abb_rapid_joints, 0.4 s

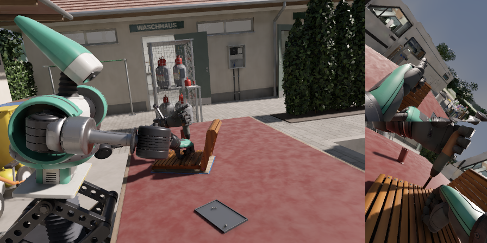R joints 90 9 -103 94 26 -41 75, 492 207 35, 16 28 -95, 70 64 31, 0, tips 19 39 105, 18 58 108, 6 43 74, -10 40 66, -22 39 59. L joints 7 31 16 108 126 -53 4, 497 234 227, 5 -100 8, -96 -7 -27, 0, tips 54 -100 78, 21 -46 84, 5 -48 90, -11 -47 90, -30 -56 91. Torso joints 182. Base. Camera 361 -936 481, 11 97 -22, 99 -14 -9
T_ROB_R: MoveAbsJ [90.3,9.2,-102.9,93.6,25.8,-41.1,75.3], vmax, fine, tool0;
T_ROB_R: g_MoveTo 0.0;
T_ROB_R: Set_thumb [18.7,39.1,104.5];
T_ROB_R: Set_index [18.3,58.1,108.5];
T_ROB_R: Set_middle [6.3,43.2,73.9];
T_ROB_R: Set_ring [-9.8,39.9,66.2];
T_ROB_R: Set_little [-21.5,39.1,59.4];
T_ROB_L: MoveAbsJ [6.6,31.4,16.4,107.9,126.3,-52.6,3.8], vmax, fine, tool0;
T_ROB_L: g_MoveTo 0.0;
T_ROB_L: Set_thumb [53.6,-100.5,78.2];
T_ROB_L: Set_index [21.5,-46.0,83.6];
T_ROB_L: Set_middle [5.3,-48.0,90.0];
T_ROB_L: Set_ring [-11.5,-47.0,90.3];
T_ROB_L: Set_little [-30.1,-56.3,90.6];
Set_torso [181.9];
Set_base [0.0,0.0,0.0];

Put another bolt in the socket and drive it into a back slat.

T_ROB_R: MoveAbsJ [89.0,9.1,-103.1,93.0,23.5,-40.8,76.1], vmax, fine, tool0;
T_ROB_R: g_MoveTo 2.3;
T_ROB_R: Set_thumb [17.0,33.8,107.6];
T_ROB_R: Set_index [17.9,58.0,108.2];
T_ROB_R: Set_middle [5.7,43.4,73.5];
T_ROB_R: Set_ring [-9.9,40.1,65.3];
T_ROB_R: Set_little [-20.9,39.1,59.0];
T_ROB_L: MoveAbsJ [5.5,30.3,16.5,108.1,127.0,-52.1,4.5], vmax, fine, tool0;
T_ROB_L: g_MoveTo 0.2;
T_ROB_L: Set_thumb [53.7,-100.4,78.2];
T_ROB_L: Set_index [22.5,-44.6,72.4];
T_ROB_L: Set_middle [4.8,-48.2,76.8];
T_ROB_L: Set_ring [-11.6,-45.9,76.4];
T_ROB_L: Set_little [-29.2,-51.0,78.3];
Set_torso [181.0];
